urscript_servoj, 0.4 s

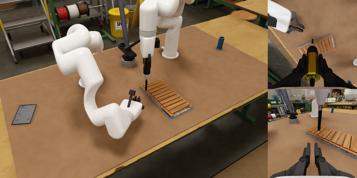R joints -26 49 21 94 33 102 -144, 464 -216 101, -63 75 -19, 77 64 -3, 11. L joints 31 25 28 76 -12 83 -54, 425 -130 291, 0 1 -100, -93 38 1, 33. Camera 1213 -668 900, -67 39 -64, 51 86 -1
servoj([-0.4466, 0.8637, 0.3660, 1.6352, 0.5788, 1.7809, -2.5118]) # right
rq_move(223) # right
servoj([0.5458, 0.4441, 0.4882, 1.3200, -0.2116, 1.4413, -0.9367]) # left
rq_move(159) # left

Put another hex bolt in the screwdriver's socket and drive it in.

servoj([-0.4389, 0.6795, 0.1983, 1.6847, 0.4536, 1.7294, -2.1429]) # right
rq_move(232) # right
servoj([0.3322, 0.1651, 0.4751, 1.7074, -0.0857, 1.2968, -1.2011]) # left
rq_move(255) # left
